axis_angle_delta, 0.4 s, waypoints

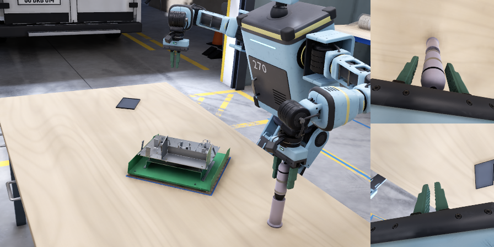R 381 -326 1031, 1 0 -100, 79 -61 0, 12. L 435 548 920, -2 -1 -100, 1 -100 1, 56. Base. Camera 1226 1378 1546, -44 -81 -39, -89 45 6

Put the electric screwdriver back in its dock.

right position: 0.0 0.0 0.0
left position: 0.0 0.0 4.3
base: 0.0 0.0 0.0
